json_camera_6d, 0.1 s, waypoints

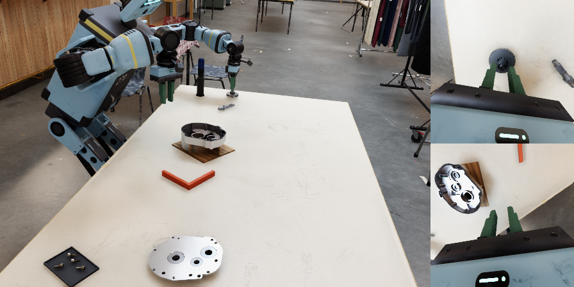R -171 -157 1328, -5 90 44, -65 30 -69, 24. L 96 -316 2076, -5 90 43, -19 42 -89, 26. Base. Camera 1446, 5 -90 -44
{"right": {"position": [-0.171, -0.157, 1.328], "rotation": [0.754, 0.323, -0.572, -0.654, 0.298, -0.695], "gripper": 0.024}, "left": {"position": [0.096, -0.316, 2.076], "rotation": [0.980, 0.125, -0.153, -0.192, 0.419, -0.887], "gripper": 0.026}, "base": [0.000, 0.000, 0.000]}

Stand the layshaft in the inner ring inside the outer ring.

{"right": {"position": [-0.171, -0.157, 1.329], "rotation": [0.754, 0.324, -0.572, -0.654, 0.298, -0.695], "gripper": 0.024}, "left": {"position": [0.096, -0.313, 2.078], "rotation": [0.979, 0.132, -0.156, -0.198, 0.420, -0.886], "gripper": 0.026}, "base": [0.000, 0.000, 0.000]}
